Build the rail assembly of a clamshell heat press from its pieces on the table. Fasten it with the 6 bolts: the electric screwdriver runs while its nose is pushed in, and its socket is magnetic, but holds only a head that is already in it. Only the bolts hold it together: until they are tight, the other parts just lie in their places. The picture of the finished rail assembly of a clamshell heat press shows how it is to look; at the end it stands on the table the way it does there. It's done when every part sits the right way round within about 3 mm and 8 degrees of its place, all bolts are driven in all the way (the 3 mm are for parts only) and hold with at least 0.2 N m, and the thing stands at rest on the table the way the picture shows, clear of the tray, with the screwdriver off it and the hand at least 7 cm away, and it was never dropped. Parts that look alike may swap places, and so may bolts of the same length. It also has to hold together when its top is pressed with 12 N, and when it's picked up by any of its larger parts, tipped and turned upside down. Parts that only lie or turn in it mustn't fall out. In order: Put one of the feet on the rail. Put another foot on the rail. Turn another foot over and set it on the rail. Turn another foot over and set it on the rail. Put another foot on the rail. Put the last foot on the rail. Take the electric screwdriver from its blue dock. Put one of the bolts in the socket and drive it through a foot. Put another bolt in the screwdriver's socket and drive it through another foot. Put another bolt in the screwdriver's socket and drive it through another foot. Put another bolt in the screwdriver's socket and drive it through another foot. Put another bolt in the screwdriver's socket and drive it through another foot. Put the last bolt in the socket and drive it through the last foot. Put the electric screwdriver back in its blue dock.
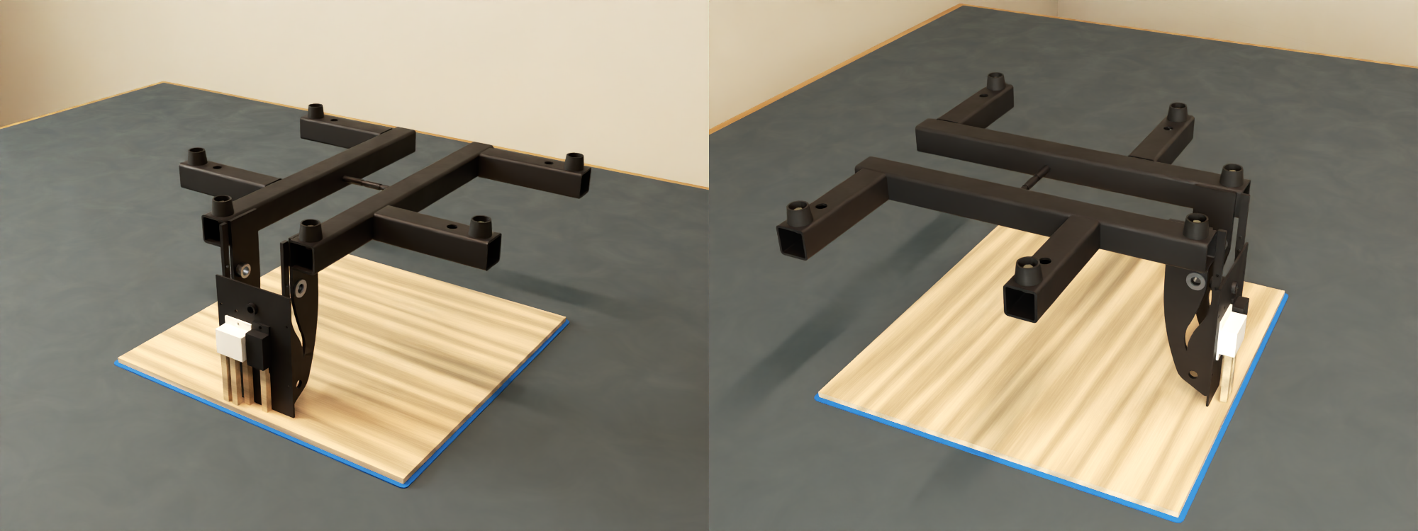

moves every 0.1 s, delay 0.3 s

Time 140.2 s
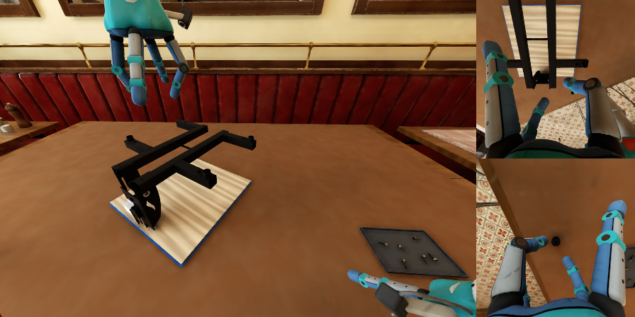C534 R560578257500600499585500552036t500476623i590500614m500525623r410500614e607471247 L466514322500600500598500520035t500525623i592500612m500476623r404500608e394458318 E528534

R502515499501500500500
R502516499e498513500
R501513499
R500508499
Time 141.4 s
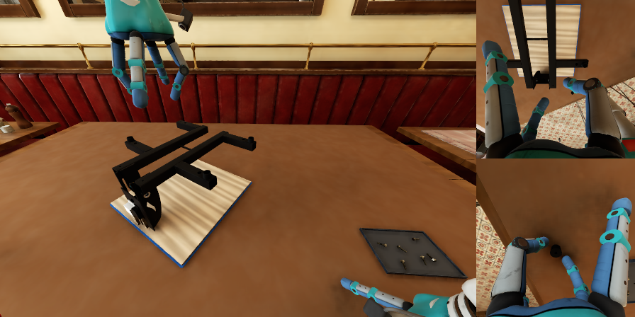C534 R560587257500600500585500553029t500480623i595500610m500523623r405500610e606478248 L465513322500600500598500521035t500525623i592500612m500476623r404500608e392457317 E528534

Rm500495500
R500498500t500504500m500495500
Rt500505500m500495500
Rm500495500
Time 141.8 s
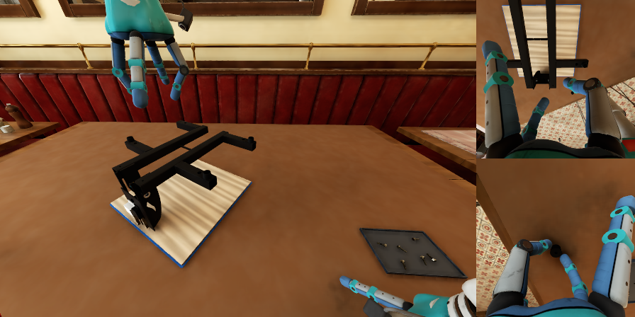C534 R560587257500600500585500553020t500485623i596500609m500518623r404500609e606478248 L465513322500600500598500521035t500525623i592500612m500476623r404500608e392457317 E528534

Rt500501500m500499500
Rt500503498i499500501m500494497r501500501
Rt500505497i496500503m500492496r504500503
Rt500506497i494500505m500491496r505500505
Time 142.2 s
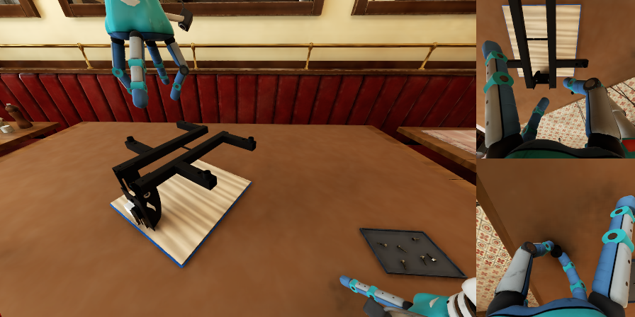C534 R560587257500600500585500553014t500487624i596500609m500515624r404500609e606477248 L465513322500600500598500521035t500525623i592500612m500476623r404500608e392457317 E528534

Ri494500505r506500505
Ri495500504r505500504
Ri495500504r505500504
Ri497500502r503500502
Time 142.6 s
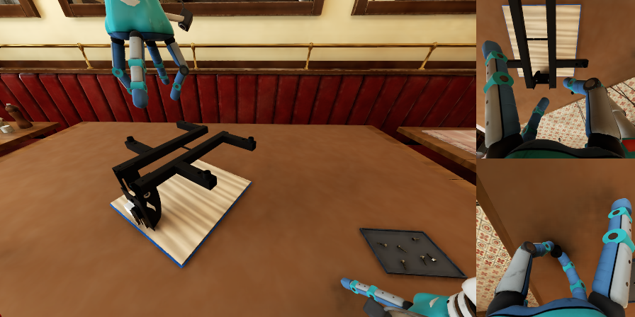C534 R560587257500600500585500553013t500488623i591500613m500514623r408500612e606477248 L465513322500600500598500521035t500525623i592500612m500476623r404500608e392457317 E528534

hold
hold
hold
Ri503500498
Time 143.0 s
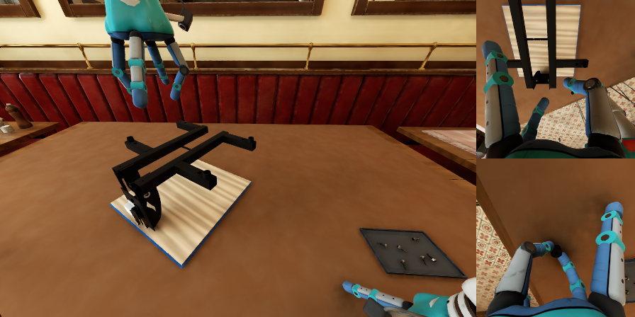C534 R560587257500600500585500553013t500488623i586500617m500514623r414500617e606477248 L465513322500600500598500521035t500525623i592500612m500476623r404500608e392457317 E528534

R500496499 L500496499500500499500
R500491499 L502490498499500498500
R499482501501500502500 L508486495497500494500
R497471503503501506500 L518485489493499486500
R494462506506502512500 L528489482488498478500
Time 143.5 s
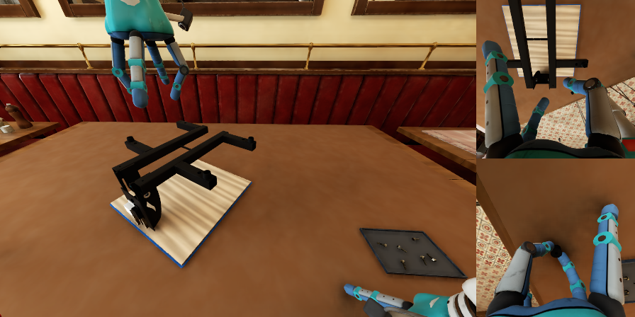C534 R560586257500600500585500553013t500488623i586500617m500514623r416500618e606476248 L465512322501600500598499521035t500525623i592500612m500476623r404500608e392456317 E528534

R491457509509503518500 L538496476483498471500
R490455511511504523500e531476465 L543503473480499465500
R490455513512505527500 L543508472479499462500
R489455514513505530500 L542511472478498461500
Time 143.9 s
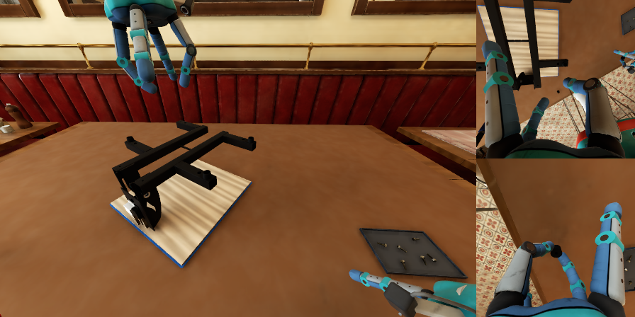C534 R558573259487599507585507552013t500488623i587500616m500514623r416500618e615466240 L475508316525596487595478524035t500525623i592500612m500476623r404500608e389458315 E528534

R488456514513505532500 L542514472477498462500
R488455515513504533500 L542514475479498464500
R486455515513504534500 L541513478481498467500
R484455516513504534500e504504490 L538510479483498472500e524588482
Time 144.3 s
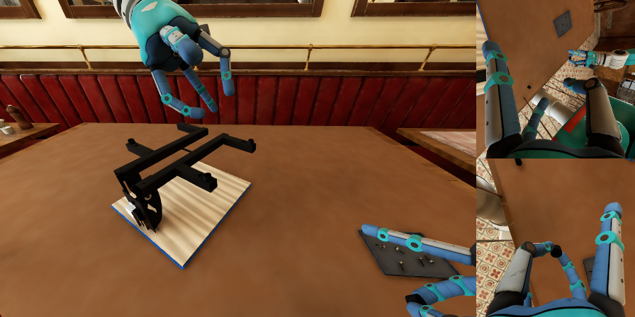C534 R553555266450583526581533549013t500488623i587500616m500514623r416500618e626462223 L495513303571560462571441539035t500525623i592500612m500476623r404500608e387478314 E528534

R482457515512503533500 L533506481488499479500
R479460515510501530500 L526503485492500487500
R478463517509501526500 L517500490496500493500
R478471517508501521500 L509501494
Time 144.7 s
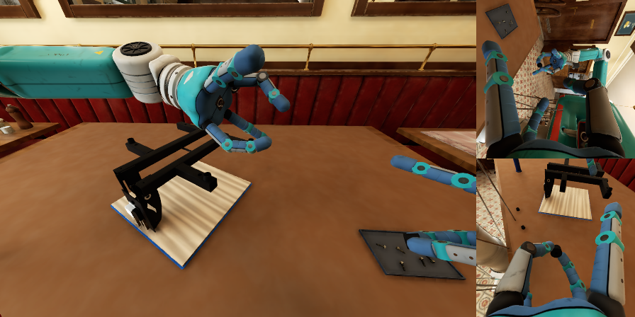C534 R547539272421543544561559553013t500488623i587500616m500514623r416500618e629466216 L515521293587511452541430558035t500525623i592500612m500476623r404500608e398516309 E528534

R479479514506500515500 L504499497
R483486511503500510500
R487492508501500505500
R492496504
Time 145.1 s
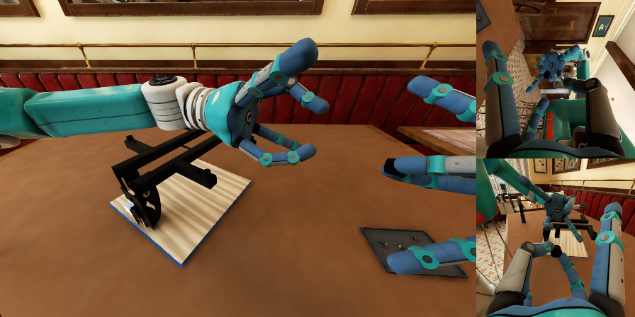C534 R537520280412507547538570561013t500488623i587500616m500514623r416500618e627470221 L521517290588500452534429562035t500525623i592500612m500476623r404500608e402518306 E528534

hold
hold
hold
hold
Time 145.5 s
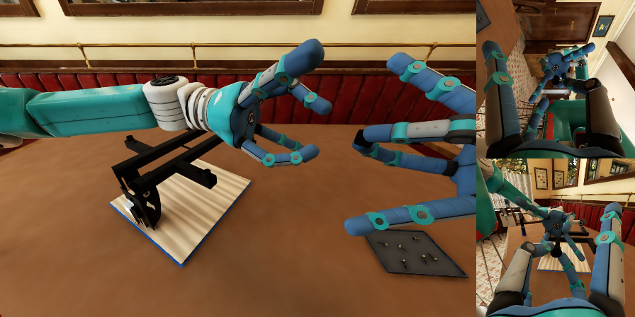C534 R532517283412500547533571562013t500488623i587500616m500514623r416500618e625473224 L521517290588500452534429562035t500525623i592500612m500476623r404500608e402518307 E528534

hold
hold
hold
hold
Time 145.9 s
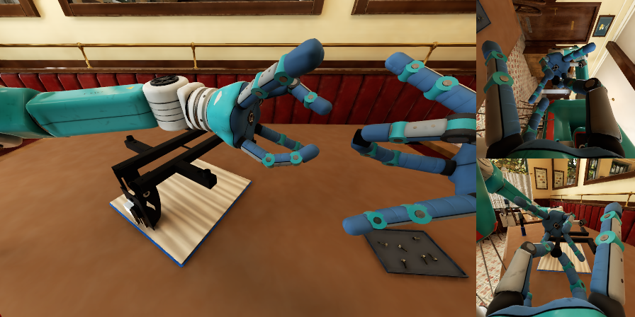C534 R532517283412500547533571562013t500488623i587500616m500514623r416500618e625473224 L521517290588500452534429562035t500525623i592500612m500476623r404500608e402518307 E528534

hold
L500499499
L504499496
L509498493
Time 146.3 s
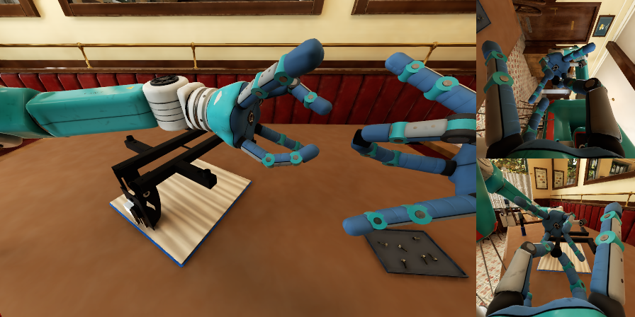C534 R532517283412500547533571562013t500488623i587500616m500514623r416500618e626473224 L521517290588500452534429562035t500525623i592500612m500476623r404500608e402518307 E528534

L514498491
L517498491
L514498492
L510498494
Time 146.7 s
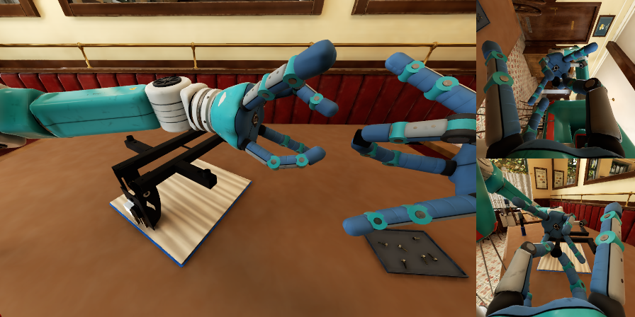C534 R532517283412500547534571562013t500488623i587500616m500514623r416500618e626473224 L523517288588500452534429562035t500525623i592500612m500476623r404500608e405519308 E528534

R499498499 L505499496
hold
hold
Lt500497500m500503500
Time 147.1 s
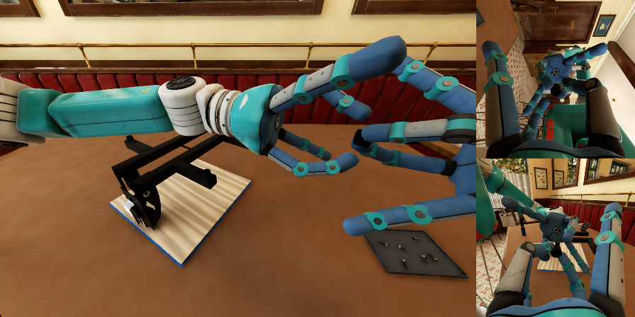C534 R532517283412500547534571562013t500488623i587500616m500514623r416500618e625473224 L529517285588500452534429562035t500525623i592500612m500476623r404500608e410519310 E528534

Lt500495500m500504500
hold
Lt500495500m500504500
Lt500495500m500504500
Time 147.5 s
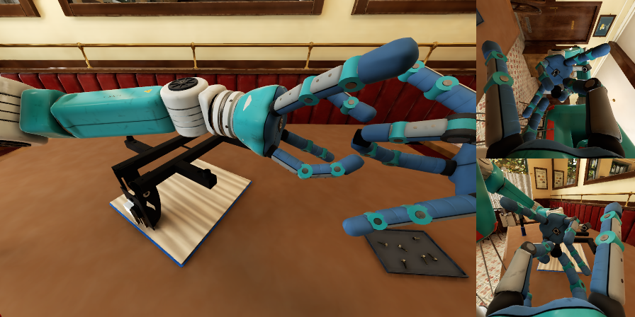C534 R532517283412500547533571562013t500488623i587500616m500514623r416500618e626473224 L529517285588500452534429562033t500523623i592500612m500477623r404500608e410519310 E528534

L500498500t500495500m500504500
Lt500495500m500504500
Lt500495500m500504500
Lt500495500m500504500
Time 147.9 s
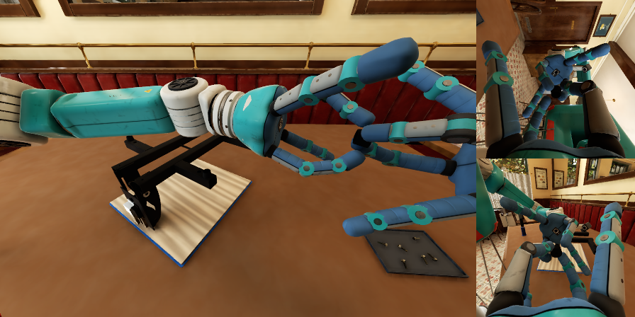C534 R532517283412500547533571562013t500488623i587500616m500514623r415500618e626473224 L529517285588500452534429562022t500517623i592500612m500481623r404500608e410519310 E528534

Lt500499500m500505500
Lt500501500m500505500
Lt500497499m500502499
Lt500492496i502500498m500506496r503500503
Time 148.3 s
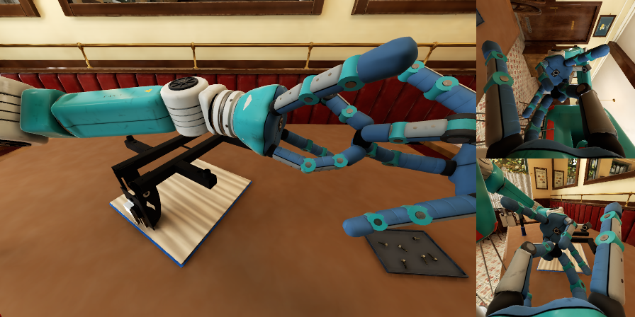C534 R532517283412500547533571562013t500488623i587500616m500514623r415500618e626473224 L529517285588500452534429562014t500512624i592500612m500485623r404500608e410519310 E528534

Li499500500r505500504
Li498500501m500507497r505500504
Lt500494497i498500501m500507497r505500504
Lt500494498r505500504
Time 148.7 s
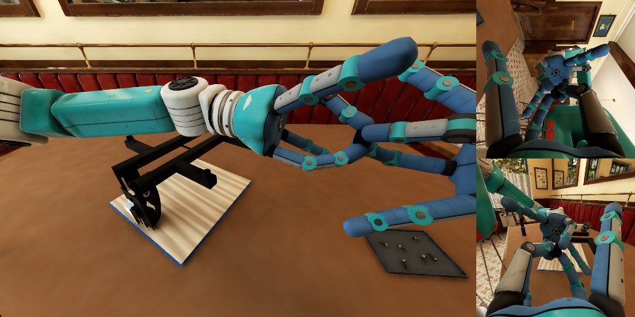C534 R532517283412500547533571562013t500488623i587500616m500514623r415500618e626473224 L529517285588500452534429562012t500512623i592500613m500487623r405500609e410519310 E528534

Li501500499r505500504
Lr506500504
Lr505500503
Li503500498
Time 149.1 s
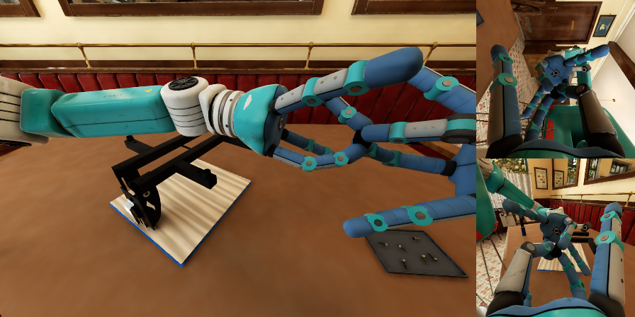C534 R532517283412500547533571562013t500488623i587500616m500514623r415500618e626473224 L529517285588500452534429562012t500511623i586500617m500486623r411500614e410519310 E528534

Lr504500502
hold
hold
hold
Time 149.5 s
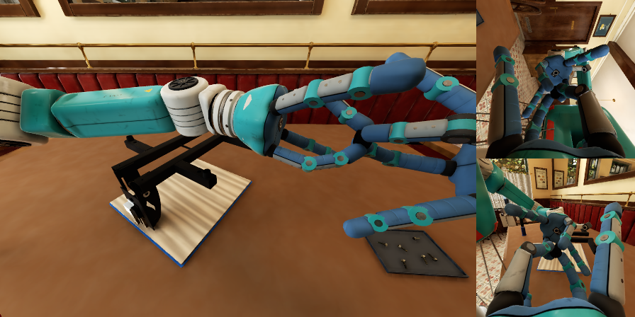C534 R532517283412500547533571562013t500488623i587500616m500514623r415500617e626473224 L529517285588500452534429562011t500511624i585500618m500486623r416500618e410519310 E528534

hold
hold
hold
Rt500506497
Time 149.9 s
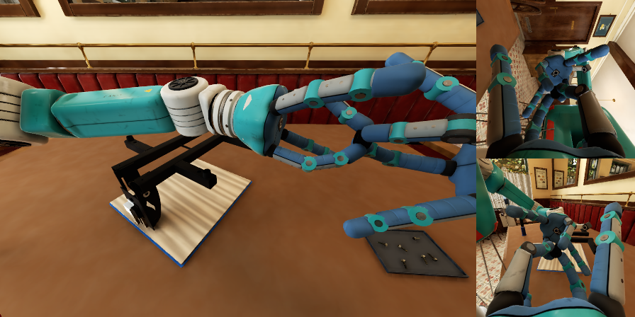C534 R532517283412500547533571562013t500488623i587500616m500514623r415500617e626473224 L529517285588500452534429562011t500511624i587500616m500486623r418500619e410519310 E528534

hold
hold
hold
hold
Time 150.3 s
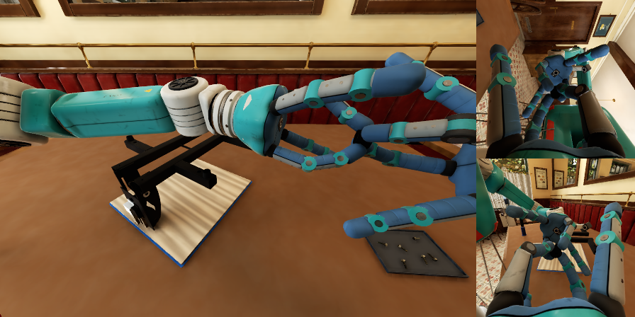C534 R532517283412500547533571562013t500488623i587500616m500514623r415500617e626473224 L529517285588500452534429562011t500511624i587500616m500486623r419500619e410519310 E528534

hold
hold
hold
hold
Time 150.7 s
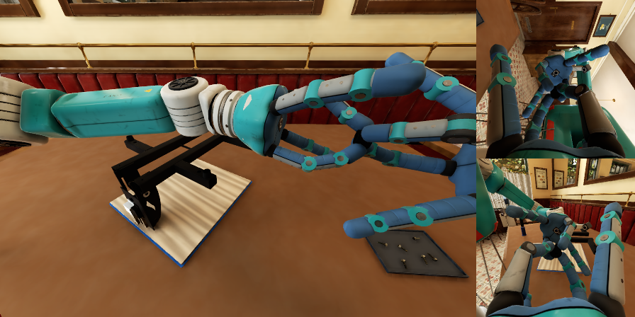C534 R532517283412500547533571562013t500488623i587500616m500514623r414500617e626473224 L529517285588500452534429562011t500511624i587500616m500486623r419500619e410519310 E528534

hold
hold
hold
hold
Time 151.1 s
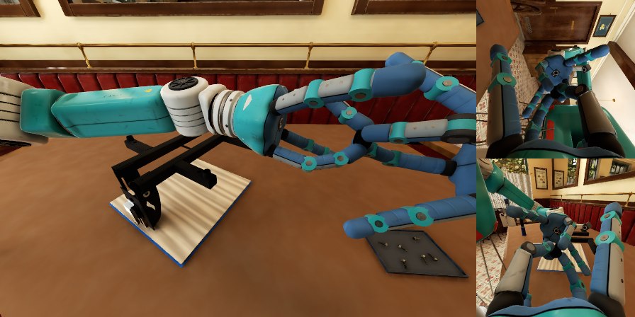C534 R532517283412500547533571562013t500488623i587500616m500514623r414500617e626473224 L529517285588500452534429562011t500511624i587500616m500486623r419500619e410519310 E528534

Rt500504498m500495498
Rt500501499m500498499r499500500
Rt500499500m500501500
Rt500498500m500502500
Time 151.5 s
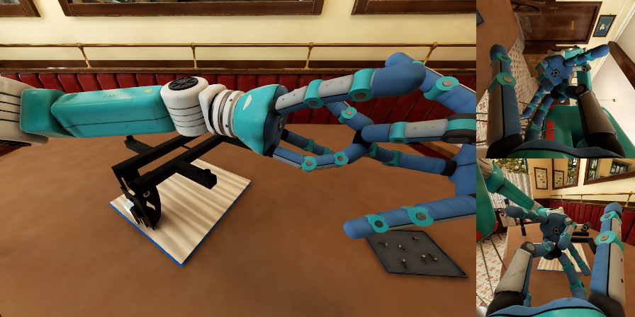C534 R532517283412500547533571562013t500488623i587500616m500514623r414500617e626473224 L529517285588500452534429562011t500511624i587500616m500486623r419500619e410519310 E528534

Rt500497500m500503500
Rt500495500m500505500r500500501
Rt500490500i505500496m500509500r495500496 Lt500494497
Ri507500495r493500494
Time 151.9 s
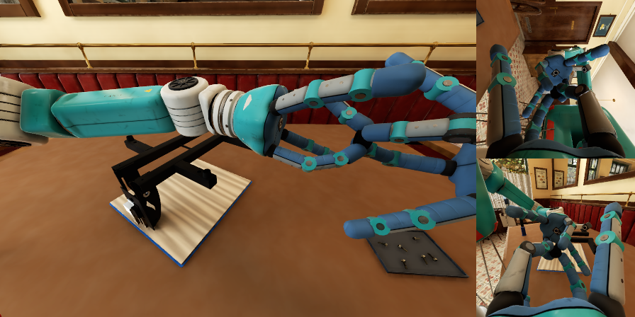C534 R532517283412500547533571562016t500486623i587500616m500516623r414500617e626473224 L529517285588500452534429562011t500511624i587500616m500486623r419500619e410519310 E528534

Rr496500497
Ri506500495r495500496
Rt500499500
hold
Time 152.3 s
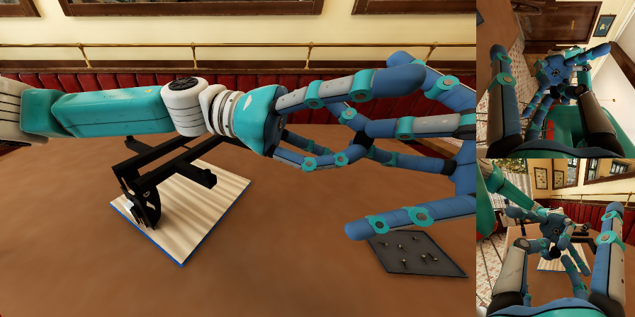C534 R532517283412500547534571562033t500477623i591500613m500523623r412500615e626473224 L529517285588500452534429562011t500511624i587500616m500486623r419500619e410519310 E528534

Rr497500497
Ri501500499
R501498499r496500497 L498498500
R505498497 L493498502
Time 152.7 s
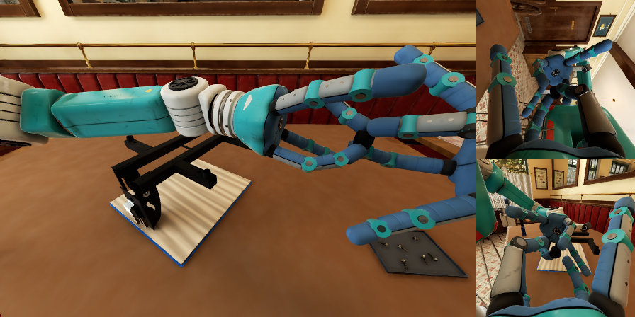C534 R532517283412500547533571562036t500475623i595500609m500525623r410500614e625473224 L529517285588500452534429562011t500511624i587500616m500486623r419500619e410519310 E528534

R512498493 L486498506
R521500489500501497500r497500497 L477498514501500501500
R530502488499503490500r497500497 L470499521502500504500
R537506492497505477500r497500497 L466499529506500511500
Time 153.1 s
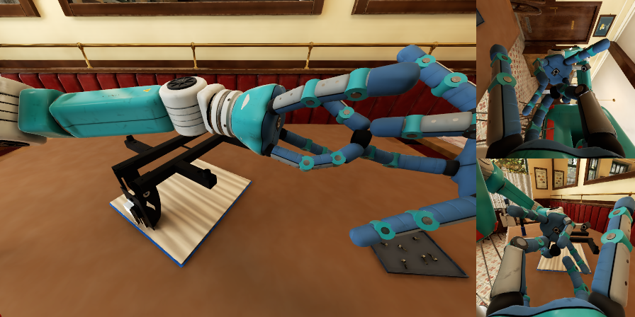C534 R534517283412500547534571562036t500475623i595500610m500525623r408500612e627472222 L527517286588500452534429562011t500511624i587500616m500486623r419500619e407519309 E528534

R539509496495507465500 L465498534509500517500
R539510498494508459500r497500497 L465498538511500521500
R538509499492507457500r497500497 L466499539513501524500
R539505498490504458500e490457496 L467499539514501527500
